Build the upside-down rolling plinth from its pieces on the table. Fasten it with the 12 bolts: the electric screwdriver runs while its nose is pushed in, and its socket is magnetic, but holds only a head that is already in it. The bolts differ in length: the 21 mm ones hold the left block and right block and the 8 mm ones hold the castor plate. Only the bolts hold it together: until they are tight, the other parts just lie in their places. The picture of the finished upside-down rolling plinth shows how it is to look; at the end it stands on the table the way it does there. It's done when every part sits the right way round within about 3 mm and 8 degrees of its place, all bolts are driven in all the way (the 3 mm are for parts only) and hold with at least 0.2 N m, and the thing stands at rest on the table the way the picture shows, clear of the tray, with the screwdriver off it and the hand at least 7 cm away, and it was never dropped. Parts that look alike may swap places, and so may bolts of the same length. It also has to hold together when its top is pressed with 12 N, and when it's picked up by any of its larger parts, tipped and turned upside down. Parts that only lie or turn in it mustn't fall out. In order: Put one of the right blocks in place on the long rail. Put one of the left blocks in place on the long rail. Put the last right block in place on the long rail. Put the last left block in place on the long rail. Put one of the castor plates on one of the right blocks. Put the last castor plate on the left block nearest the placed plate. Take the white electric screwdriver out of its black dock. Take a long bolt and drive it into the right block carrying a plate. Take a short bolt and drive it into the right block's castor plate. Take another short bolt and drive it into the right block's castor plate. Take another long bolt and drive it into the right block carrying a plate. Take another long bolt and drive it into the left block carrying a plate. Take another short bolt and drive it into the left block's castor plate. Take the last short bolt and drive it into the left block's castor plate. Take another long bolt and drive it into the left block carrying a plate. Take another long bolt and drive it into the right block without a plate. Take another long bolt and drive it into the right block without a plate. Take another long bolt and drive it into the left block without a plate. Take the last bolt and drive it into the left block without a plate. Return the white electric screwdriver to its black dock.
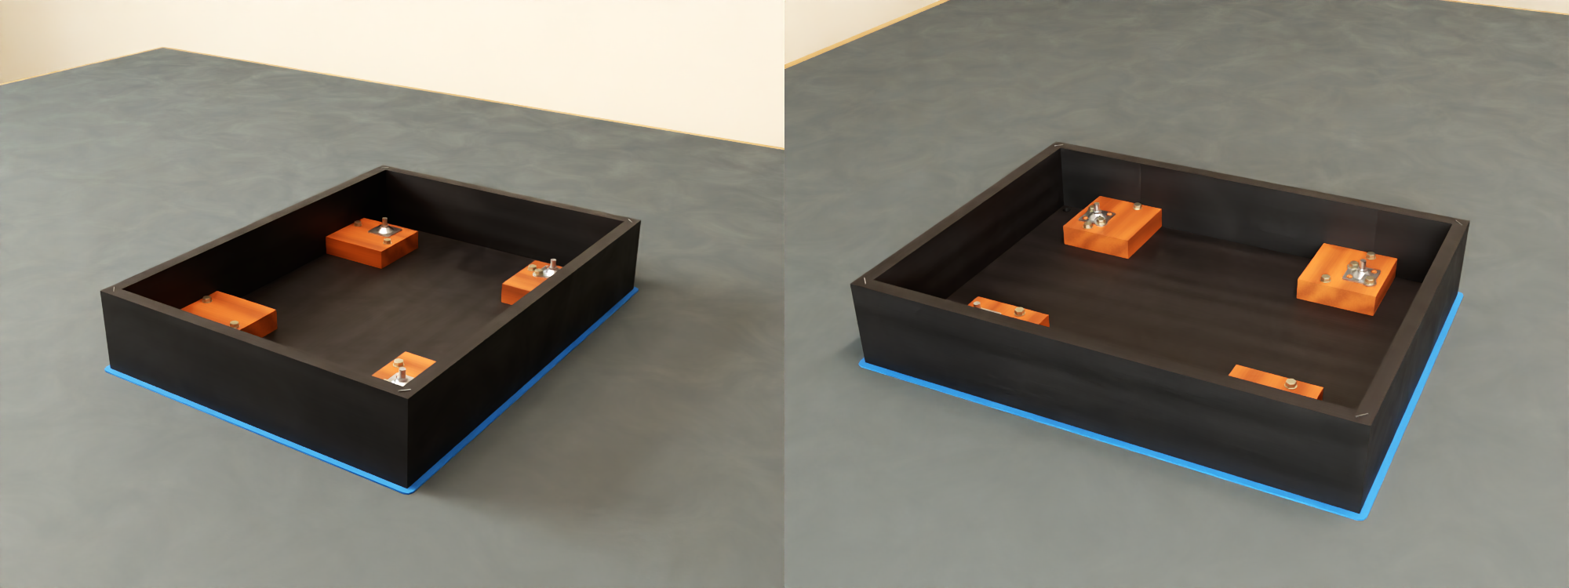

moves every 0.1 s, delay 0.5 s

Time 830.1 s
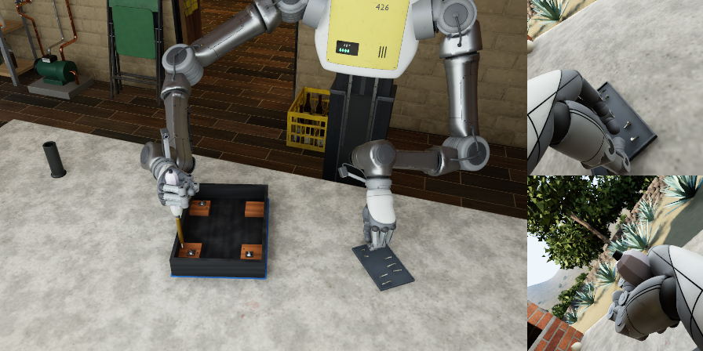C536 R465657451590496457457497410000t523566614i522544569m506544569r489540564e439633576 L570707460496600499487500599000t518460622i519438624m507453580r489457571e647677523

hold
R502501501m499504496
R502503501i500506494
R502504501
R501502501m500504496
R501501501
R502501501
R502502501
R502501500
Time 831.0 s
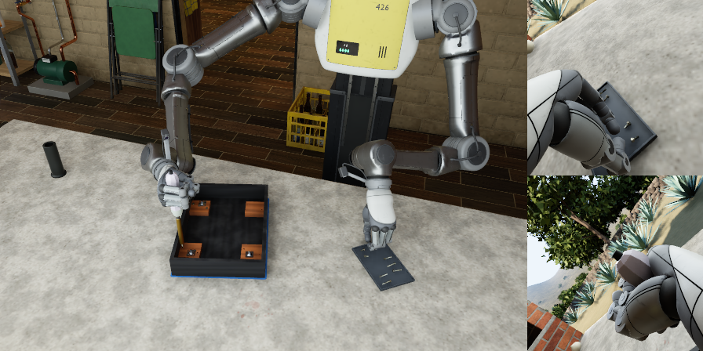C536 R465659451590496457457497410000t523566614i522544569m505544569r489540564e440633576 L570707460496600499487500599000t518460622i519438624m507453580r489457571e647677523

R503502500
R503503500
Rm501504496
hold
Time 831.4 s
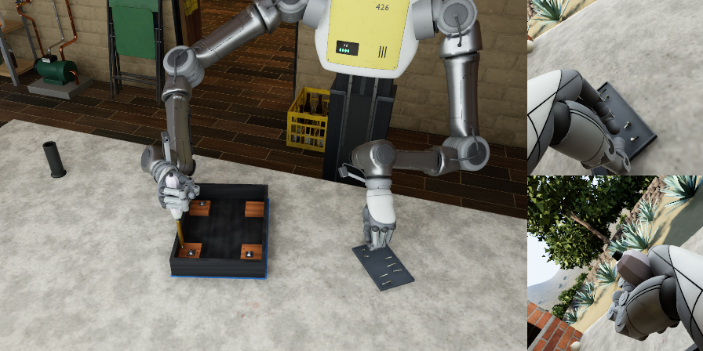C536 R465660451590496457457497410000t523566614i522545569m505544569r489540564e440634575 L570707460496600499487500599000t518460622i519438624m507453580r489457571e647677523

hold
hold
Re505507498
R501502501
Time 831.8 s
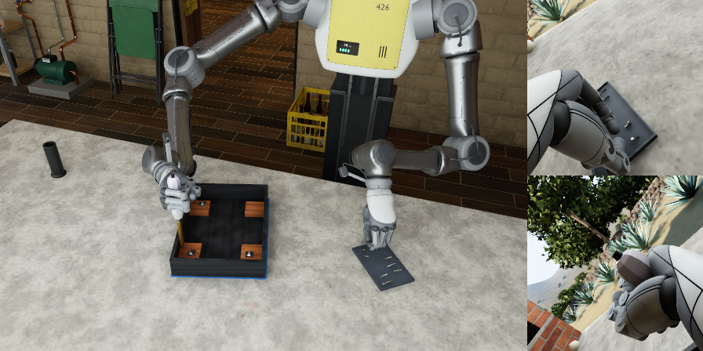C536 R465661451590497457457497410000t523566614i522545569m506544569r489540564e440634575 L570707460496600499487500599000t518460622i519438624m507453580r489457571e647677523

R501503501 L497503500
Ri501506493 L492507499e494500495
R501503501m499504496 L490509498
R501503501 L492510499
R501503501 L496508499
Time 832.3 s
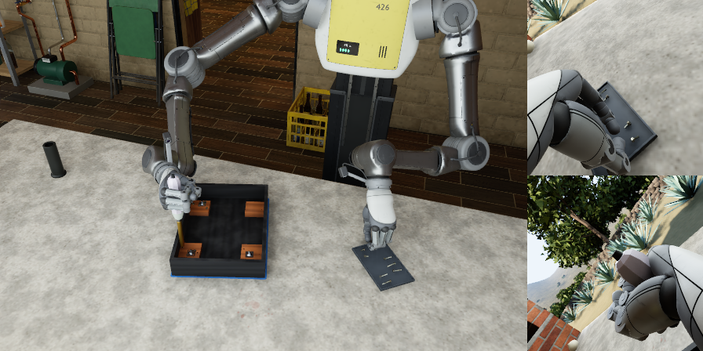C536 R465661451590497457457497410000t523566614i522545569m506544569r489540564e441635575 L570707460496600499487500599000t518460622i519438624m507453580r489457571e647676523

R501503502 L499505498499500501500
L501502498
hold
R501504501m500504496
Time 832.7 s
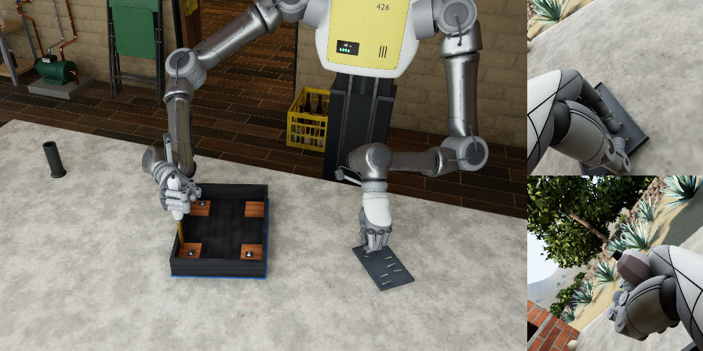C536 R465661451590497457457497410000t523566614i522545569m506544569r489540564e441636575 L568710459496600499487500599000t518460622i519438624m507453580r489457571e645677522

L501501500
hold
hold
Lt500500501
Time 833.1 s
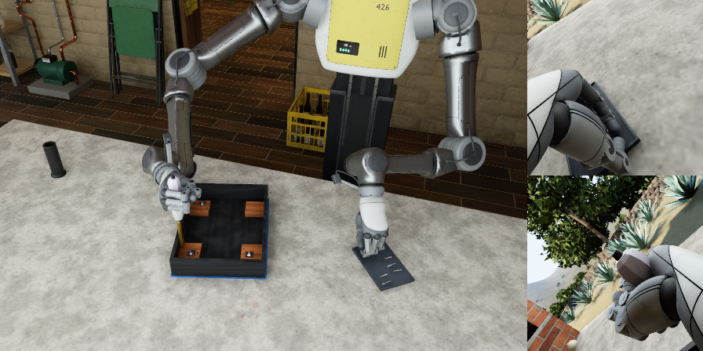C536 R465661451590498457457497410000t523566614i522544569m506544569r489540564e441636575 L566712459495600499487501599000t518460622i519438624m507453580r489457571e644677522

hold
R501503501 L501502500
Lt500499500i500501500
Lt500497499i500503499r500500499
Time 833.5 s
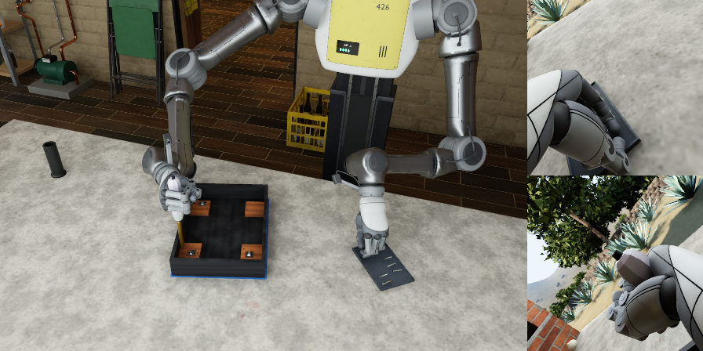C536 R465662451590498457457497410000t523566614i522544569m506543569r489540564e441636575 L566712459495600498487501599000t518460622i519438624m507453580r489457571e644677522

Lt500495499i500505498m500500497r500500497
R501504501r499507494 Lt501494498i501505497
Lt500496499i501505498m500500496r500500497
Lt500497499m500500497r500500497
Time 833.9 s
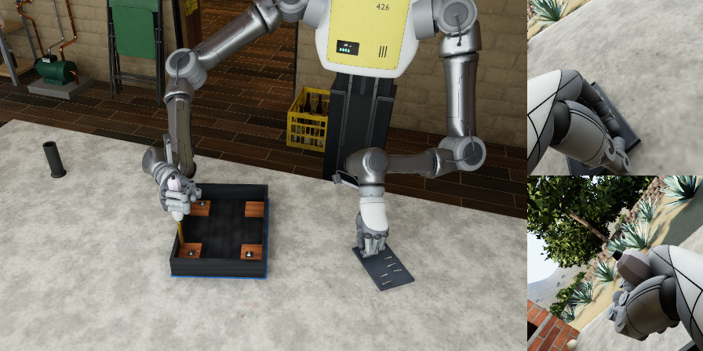C536 R465662451590498457457497410000t523566614i522544569m506543569r489540564e441636575 L566712459495600498487501599000t518460622i519438624m507453580r489457571e644677522

L501501500t500497499m500500497r500500497
Lm500500497r500500497
Ri500507494 Lm500500497r500499497
Rm501504496 Lm500500497r500499497
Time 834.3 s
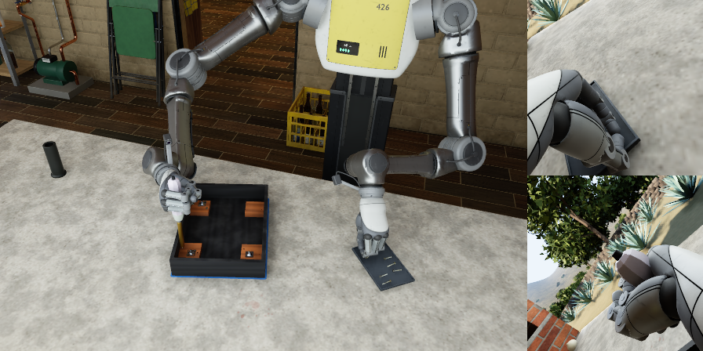C536 R466662451590498457457497410000t523566614i522544569m506543569r489540564e441636575 L566713458495600499487501599000t519456621i520442622m507453577r489457569e645677522

R500504501r499507493 Lm500500497r500499497
Lm500500497r500499498
Rm500504496 Lm500499498r500499498
Lm500499498r500498499e476517532
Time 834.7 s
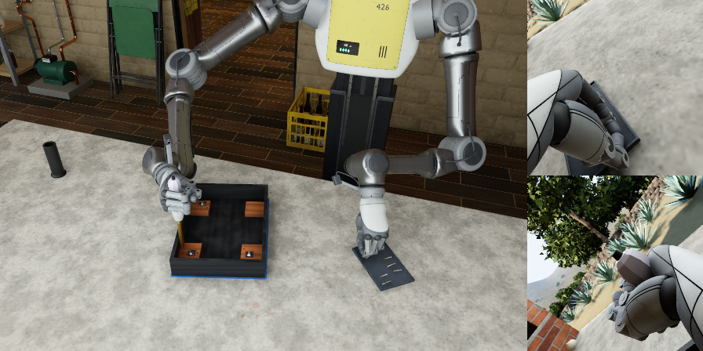C536 R466662451590498457457497410000t523566614i522545569m506544569r489540564e441636575 L566713458495600498487501599000t519456621i520443622m507453573r489457565e645677522

L500497501m500499499
L500491502
L500486501t500498500i500503499
Ri501506493m499504496 L501484501m500500501
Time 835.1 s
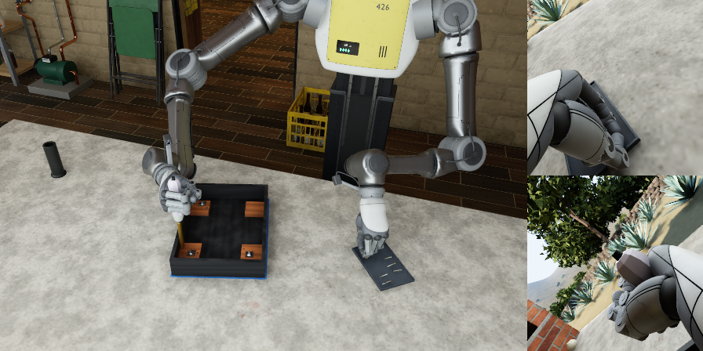C536 R465662451590498457457497410000t523566614i522545569m507544569r489540564e442636575 L566713458495600499487501599000t519456621i520443622m507453569r489455561e645677522

R501503501 L501486501r500500501
L500492501
Lm500500501r500501501
Lt500497499
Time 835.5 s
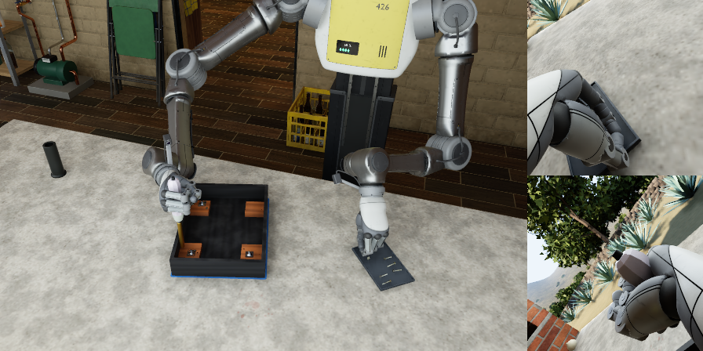C536 R465662451590498457457497410000t523566614i522545569m506544569r489540564e442636575 L566711459495600499487501599000t519455621i520442622m507452568r489454561e638681530

Lt500497499m500500501
Lt500497499
R501504502
Lm500500501r500500501
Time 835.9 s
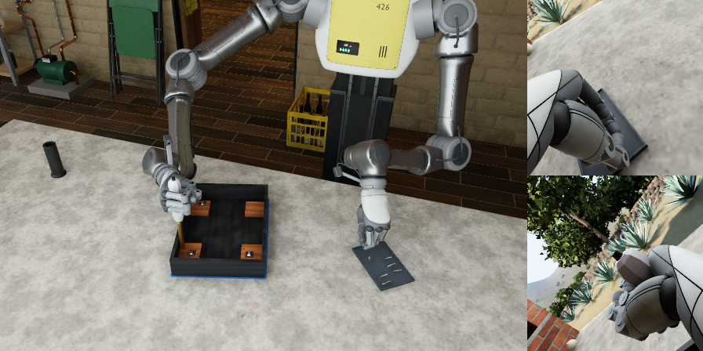C536 R465663451590498457457497410000t523566614i522545569m506544569r489540564e442636575 L566706459495600498487501599000t519455622i520443623m507452569r489454561e638681529

Rm500504496
R500503501
hold
hold
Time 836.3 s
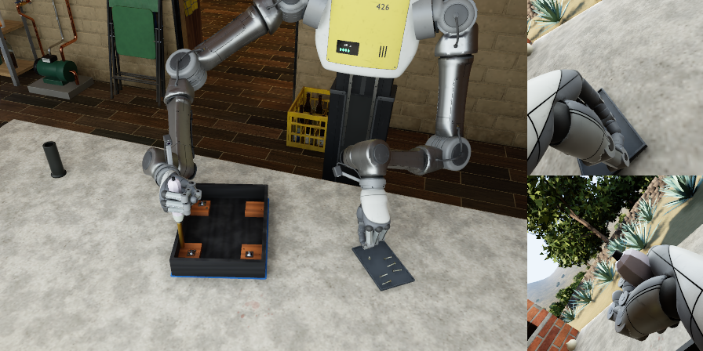C536 R465663451590498457457497410000t523566614i522545569m506544569r489540564e442636575 L566706459495600498487501599000t519455622i520443623m507452570r489454562e638681529

hold
hold
R501503501
hold
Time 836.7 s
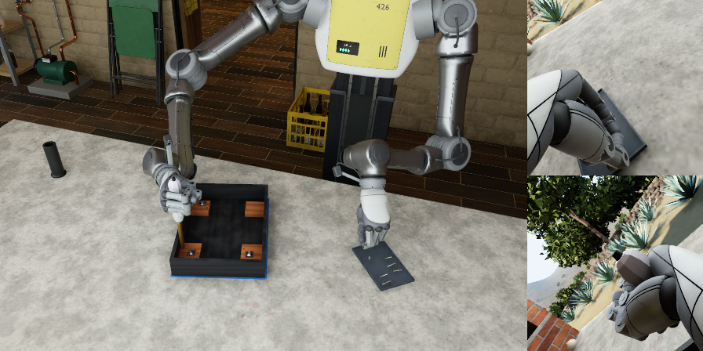C536 R465663451590498457457497410000t523566614i522545569m506543569r489540564e442636575 L566706459495600498487501599000t519455622i520443623m507452570r489454563e638681529

hold
Rr500507493
R500504502
hold
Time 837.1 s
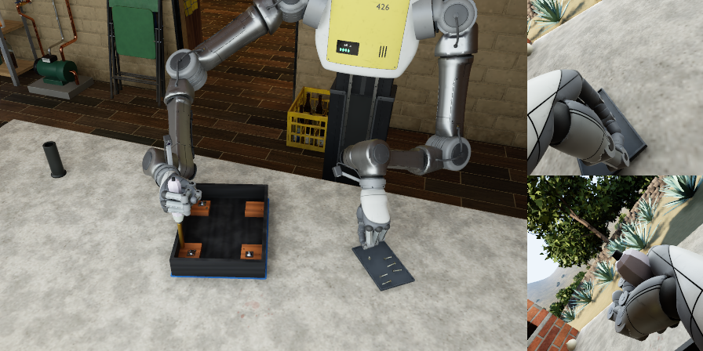C536 R465663451590498457457497410000t523566614i522545569m506543569r489540564e442636575 L566706459495600498487501599000t519455622i520443623m507452570r489454563e638681529

R501503501i501507494
hold
R500503501m501505497
Lt500497499
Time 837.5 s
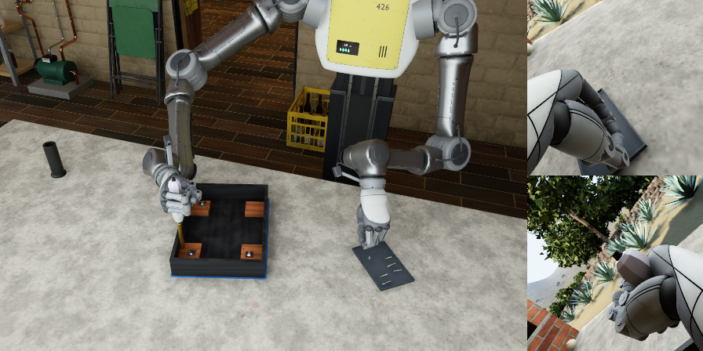C536 R466663451591498458457497410000t523566614i522544569m506543569r490540563e442636574 L566706459495600498487501599000t519455622i520443623m507452570r489454563e638681529

Lt500497499
Rr499507493 Lt500497499
Rm499504496
Ri500507494
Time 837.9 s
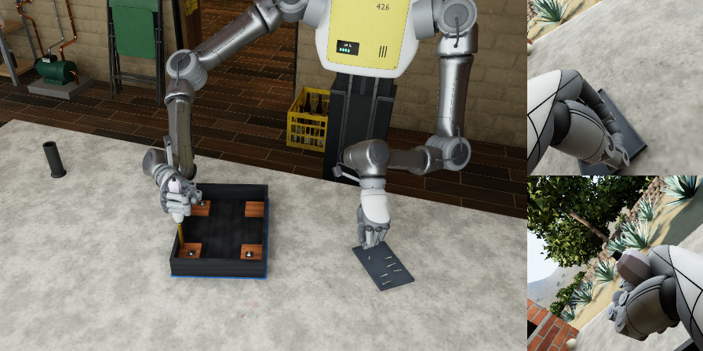C536 R466663451591498458458497410000t523565614i522544569m506543569r490540564e442636574 L566706459495600498487501599000t519455622i520443623m507452570r489454563e638681529

hold
Rr499507494
hold
hold
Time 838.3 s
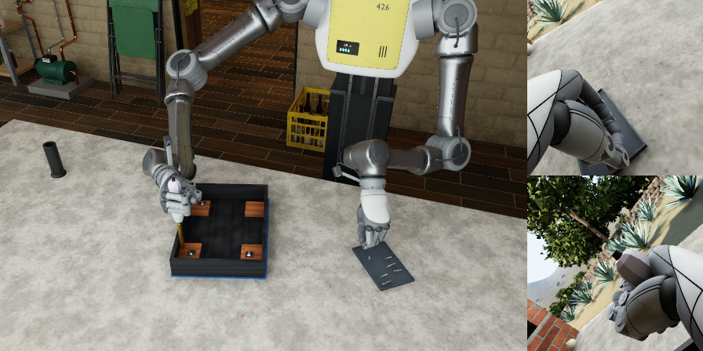C536 R465663451590498457457497410000t523566614i522545569m506543569r490540564e442636574 L566706459495600498487501599000t519455622i520443623m507452570r489454563e638681529

hold
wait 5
Lt500497499
Rm500505496r498507493 Lt500497499
Lt500498499
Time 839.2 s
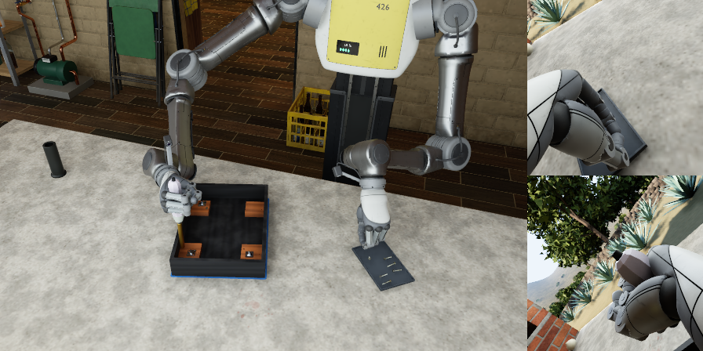C536 R465663451590498457457497410000t523566614i522545569m506544569r489540564e442636574 L566706459495600498487501599000t519455622i520443623m507452570r489454563e638681529

hold
Rr499507493
hold
R501504501i501506493 Lt500497499
Lt500497499
Rr500507493 Lt500497499
R500504502 Lt500497499i501503499
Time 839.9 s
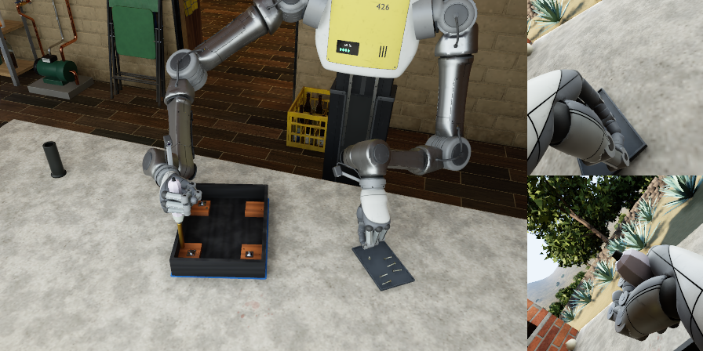C536 R466663451590498457457497410000t523566614i522545569m506544569r489540564e442636574 L566706459495600498487501599000t519455622i520443623m507452570r489454563e638681529

Lt500497499
Lt500497499
Lt500497499i500503499
Lt500497499
hold
Rm500504495 Lt500497498
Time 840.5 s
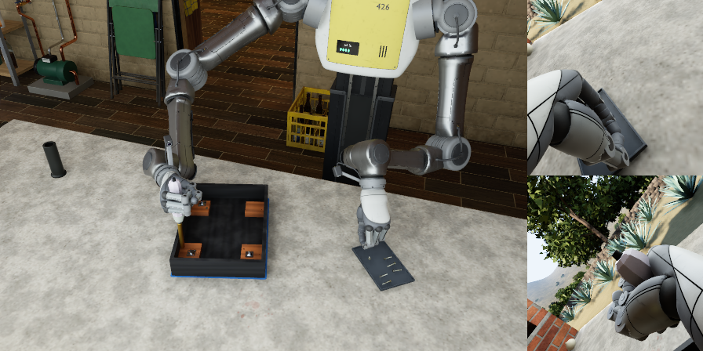C536 R466663451590498457457497410000t523566614i522544569m506544569r490540564e442636575 L566706459495600498487501599000t519455622i520443623m507452570r489454563e638681529

Lt500497498
Lt500497498
Rr499507493 Lt500497499
Lt500497499
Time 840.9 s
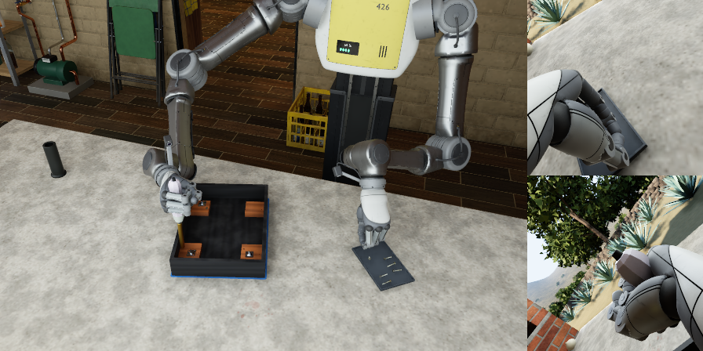C536 R466663451590498457457497410000t523566614i522544569m506544569r490540564e442636574 L566706459495600498487501599000t519455622i520443623m507452570r489454563e638681529

Lt500497499
hold
hold
hold
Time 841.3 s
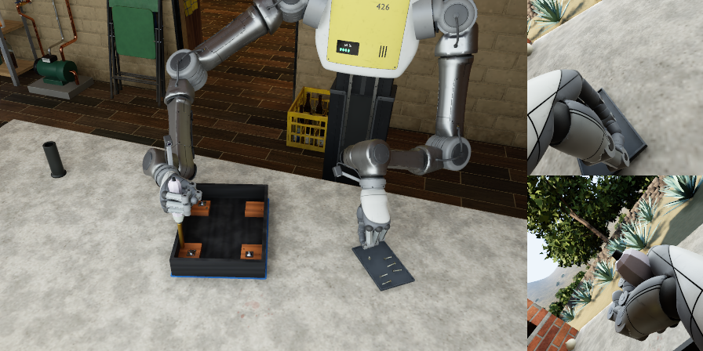C536 R466663451590498457457497410000t523566614i522544569m506543569r490540564e442636574 L566706459495600498487501599000t519455622i520443623m507452570r489454563e638681529

hold
Rm499505496
hold
Ri500507494
Rm500505496
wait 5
